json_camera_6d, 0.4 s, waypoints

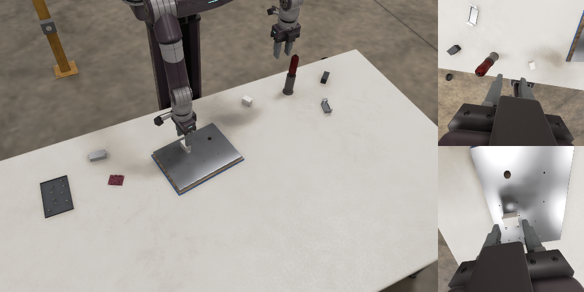R -126 -32 1418, -1 61 80, 56 66 -50, 48. L 239 -355 1453, -1 61 79, -91 31 -26, 36. Base. Camera 1193, 2 -61 -79
{"right": {"position": [-0.126, -0.032, 1.418], "rotation": [0.827, -0.442, 0.347, 0.562, 0.661, -0.497], "gripper": 0.048}, "left": {"position": [0.239, -0.355, 1.453], "rotation": [0.406, 0.727, -0.554, -0.914, 0.315, -0.256], "gripper": 0.036}, "base": [0.000, 0.000, 0.000]}

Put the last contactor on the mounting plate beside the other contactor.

{"right": {"position": [-0.080, -0.086, 1.428], "rotation": [0.795, -0.478, 0.373, 0.606, 0.636, -0.478], "gripper": 0.053}, "left": {"position": [0.283, -0.400, 1.479], "rotation": [0.576, 0.653, -0.493, -0.818, 0.450, -0.359], "gripper": 0.045}, "base": [0.000, 0.000, 0.000]}
